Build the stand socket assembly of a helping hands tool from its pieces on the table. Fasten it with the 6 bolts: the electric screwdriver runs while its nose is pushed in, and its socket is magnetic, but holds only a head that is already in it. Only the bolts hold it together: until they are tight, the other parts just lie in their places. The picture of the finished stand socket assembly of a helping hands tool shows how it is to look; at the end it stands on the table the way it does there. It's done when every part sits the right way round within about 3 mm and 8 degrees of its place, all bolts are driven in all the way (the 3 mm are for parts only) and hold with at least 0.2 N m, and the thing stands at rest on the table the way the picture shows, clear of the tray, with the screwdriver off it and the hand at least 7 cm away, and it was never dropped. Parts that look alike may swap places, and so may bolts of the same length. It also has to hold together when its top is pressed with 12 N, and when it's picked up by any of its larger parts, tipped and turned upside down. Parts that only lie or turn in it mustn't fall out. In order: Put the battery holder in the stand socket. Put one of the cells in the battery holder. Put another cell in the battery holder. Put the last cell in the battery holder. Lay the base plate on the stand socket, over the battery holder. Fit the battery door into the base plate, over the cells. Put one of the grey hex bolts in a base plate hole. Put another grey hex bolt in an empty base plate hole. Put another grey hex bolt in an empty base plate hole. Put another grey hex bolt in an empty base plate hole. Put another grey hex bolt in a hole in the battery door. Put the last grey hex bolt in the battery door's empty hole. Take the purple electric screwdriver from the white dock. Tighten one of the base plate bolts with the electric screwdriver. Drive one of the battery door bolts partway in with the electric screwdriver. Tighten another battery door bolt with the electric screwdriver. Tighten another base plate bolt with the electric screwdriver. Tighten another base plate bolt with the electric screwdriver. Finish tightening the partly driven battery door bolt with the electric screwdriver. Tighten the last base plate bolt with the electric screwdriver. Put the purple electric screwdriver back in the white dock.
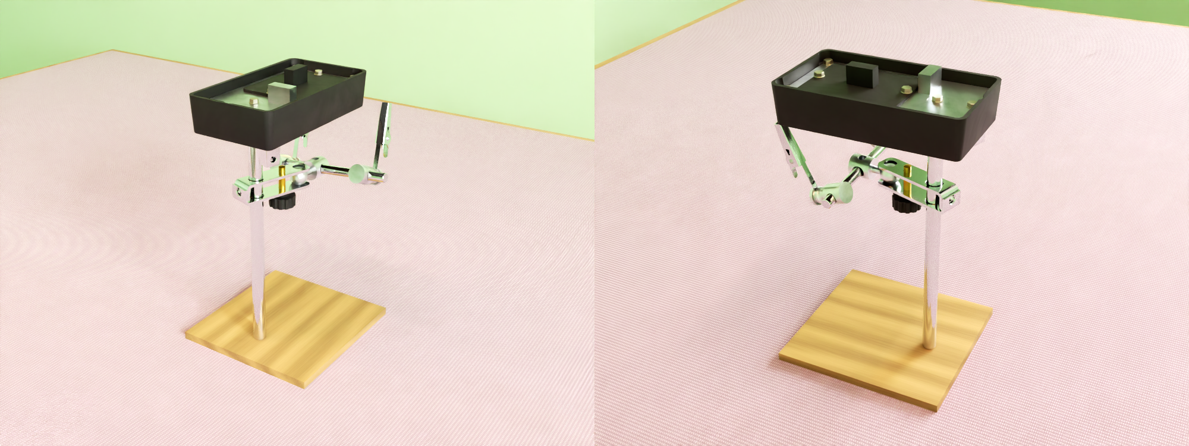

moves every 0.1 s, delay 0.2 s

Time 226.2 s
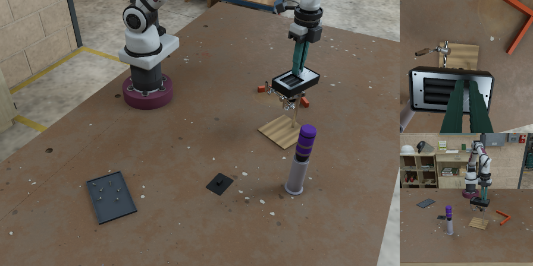C541 R569645478501600500579499561007

R500502500
R500502500
hold
hold
hold
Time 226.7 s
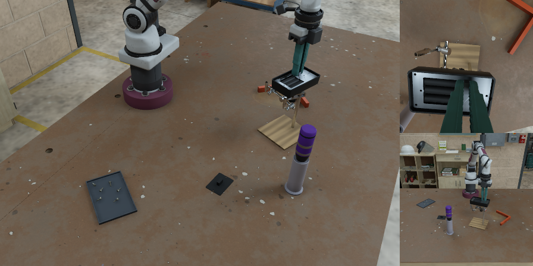C541 R569646478500600499579500561007

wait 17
R500501500500500500514
R500501500500500500513
hold
hold
hold
hold
hold
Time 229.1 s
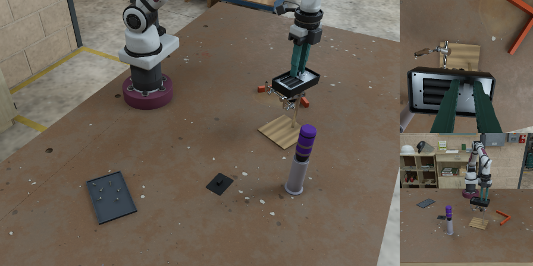C541 R569646478500600499579500561020

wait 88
R499496500
R497485500
R489479498500502500504
R473483495500507500500
R458492493500511501500
R450499493500514501500
R446504492500516501500
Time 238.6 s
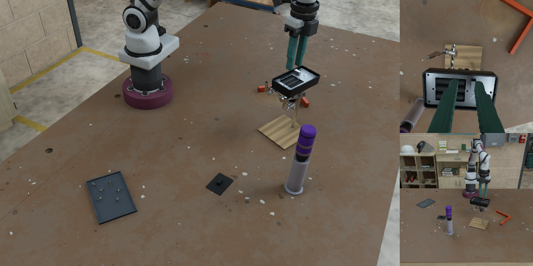C541 R561639477501600499583500556024

R446509492501517501500
R446513491501519501500
R447517488500522502500
R452522484500524502500
R459527478500526501500
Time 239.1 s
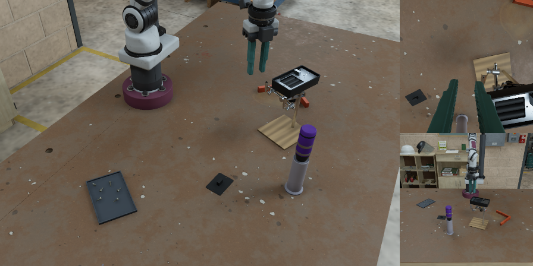C541 R531644472501600500597499524024

R467530471500527501500
R477531465500527501500
R486532460500525501500
R492531455499522501500
R495530453499519501500
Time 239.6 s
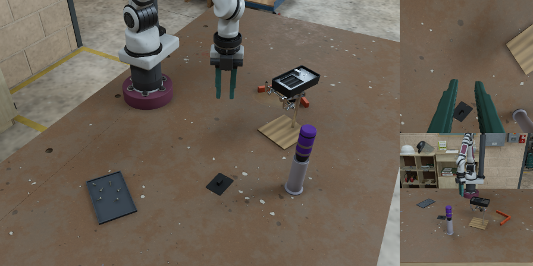C541 R517658458501600501598500482024

R497529452498518501500
R498529452498516500500
R499528455498513500500
R500528459498511500500
R500526466498509500500
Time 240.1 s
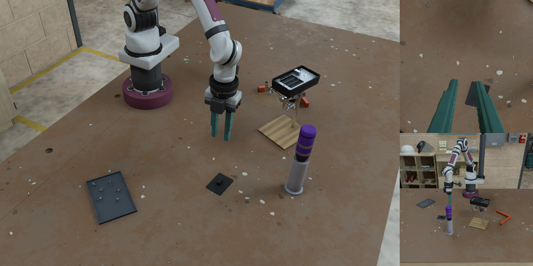C541 R516673434500600502588501452024

R499525473499507499500
R500523481499504499500
R500518489498503500500
R500510495
hold
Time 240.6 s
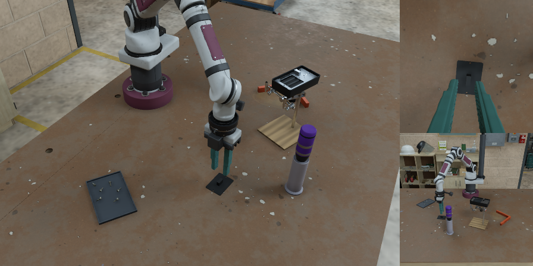C541 R516686420500600502581501441024

hold
hold
hold
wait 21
R500505500
R500512500500499500500
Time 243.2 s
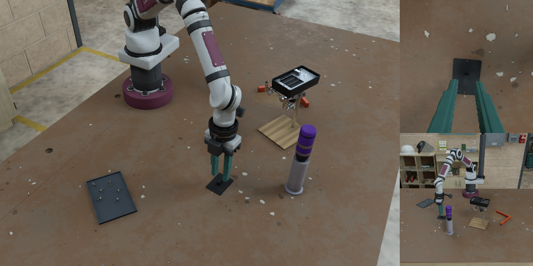C541 R516687420500600500580500440024

R500515500
R500513500
R499509500
hold
R500501500
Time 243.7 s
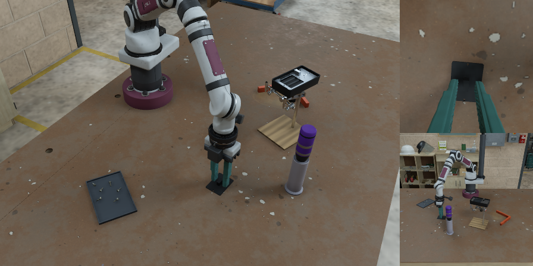C541 R516693420500600500581501441024

R500500500500500500496
hold
R500500500
R500500500500500500496
hold
R500500500500500500496
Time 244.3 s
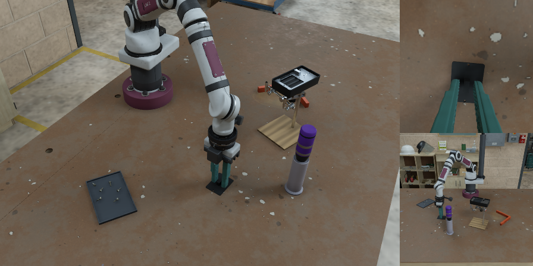C541 R516694420500600500581500441017

hold
R500500500500500500497
hold
R500500500500500500497
hold
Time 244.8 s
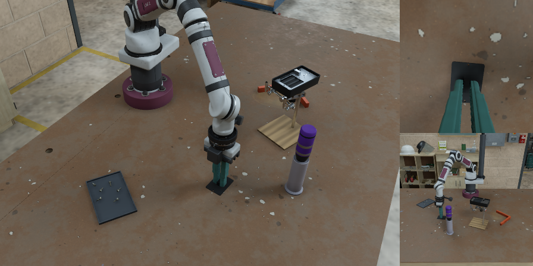C541 R516694420500600500581500441010

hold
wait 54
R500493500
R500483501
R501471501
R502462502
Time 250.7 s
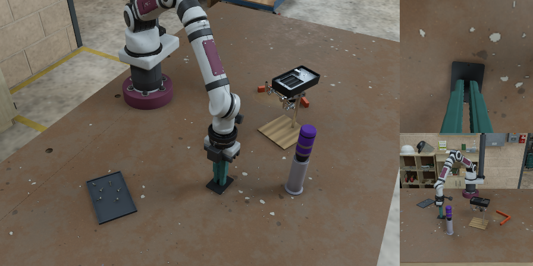C541 R516690420500600500581500441007

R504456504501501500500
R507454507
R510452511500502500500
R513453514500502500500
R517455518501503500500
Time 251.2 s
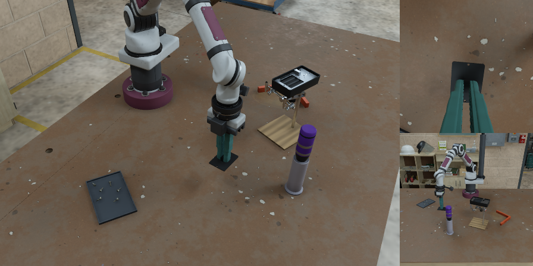C541 R518668423500600500580500440008

R520458522501504500500
R523462525501504500500
R526465527501504500500
R529468530501505500500
R530473531501505500500
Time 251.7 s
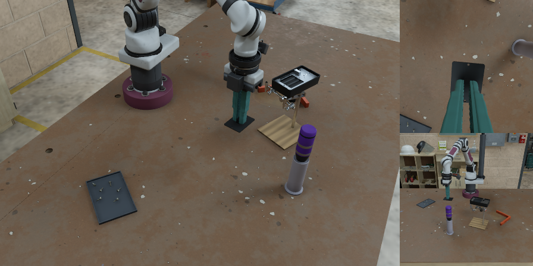C541 R529646435500600500576500435007

R532477533501505500500
R534481534501505500500
R536486535501506499500
R536491535501506499500
R535495533501506499500
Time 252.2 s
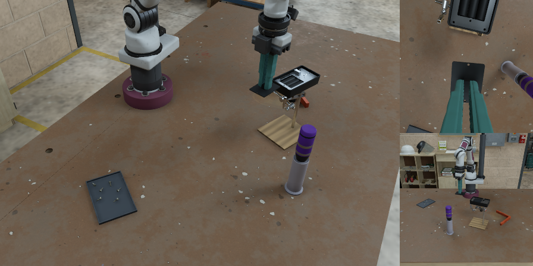C541 R546635452500600500569500428007

R533499531501505500500
R529504527501504500500
R524508523500504499500
R517513516
R509517509
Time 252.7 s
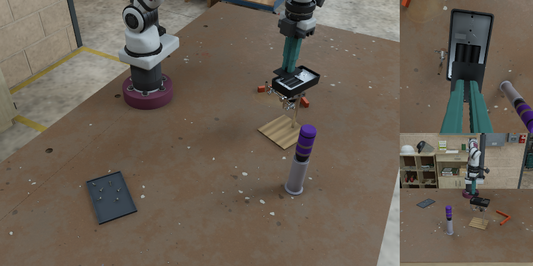C541 R562635467500600500563500422007

R504513503
hold
R500501500
hold
hold
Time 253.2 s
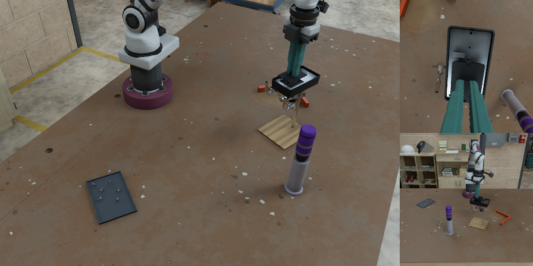C541 R564640469500600500562500422007

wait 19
R500501500
R500505500501501500500
R500509501501501501500
R501509501
R502508501
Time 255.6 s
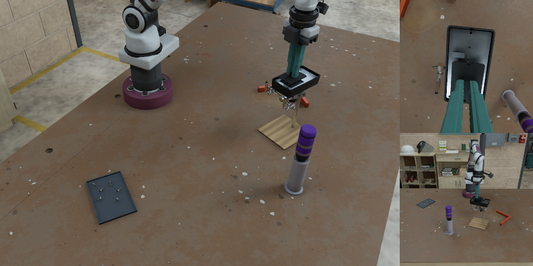C541 R564642469500600501561501421007

R501505501
R501504501
hold
R500502500
hold
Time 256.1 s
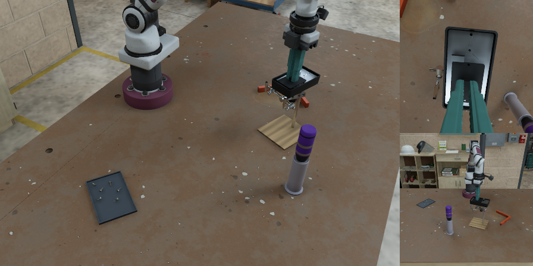C541 R565644470499600501561501421007

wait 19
R500500500500500500509
hold
hold
hold
hold
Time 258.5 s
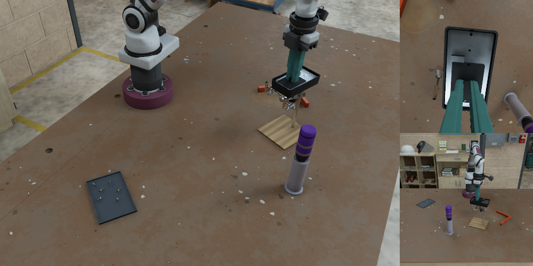C541 R565645469500600501561501421016

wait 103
R499495500
R497485498
R488482491500501500540
R475488481500501500540
R464496474500502500540
R457501471500502500540
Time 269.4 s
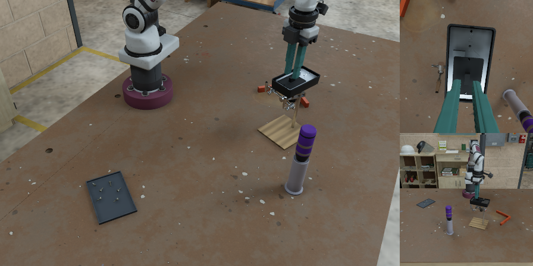C541 R561639467500600501561501421018

R455504471500502501540
R454507472500502501500
R454509473500503501500
R453510473
R452510474499502501500
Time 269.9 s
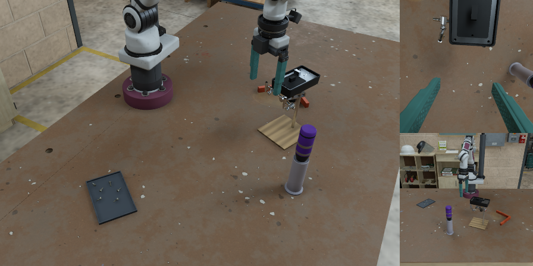C541 R539641452501600502558501418080

R452511475499503501500
R453512475500503501500
R453513475500503501500
R452514476
R452514477499503502500
